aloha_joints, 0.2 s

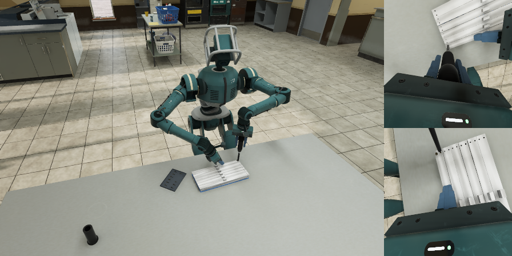R joints 71 50 -92 98 -76 50 -53, 452 -121 50, 0 59 -81, 100 0 0, 0. L joints 95 12 -96 89 -85 85 46, 448 -11 165, 0 0 -100, -50 -87 0, 35. Torso joints 355. Base. Camera 1366 -572 999, -79 23 -57, 28 96 0
[1.659, 0.210, -1.672, 1.548, -1.483, 1.492, 0.803, 0.31, 1.240, 0.871, -1.608, 1.715, -1.320, 0.873, -0.930, 0.00, 0.355, 0.000, 0.000, 0.000]

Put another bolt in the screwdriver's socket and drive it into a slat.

[1.659, 0.210, -1.672, 1.547, -1.482, 1.492, 0.802, 0.00, 1.240, 0.871, -1.609, 1.715, -1.320, 0.874, -0.930, 0.00, 0.355, 0.000, 0.000, 0.000]
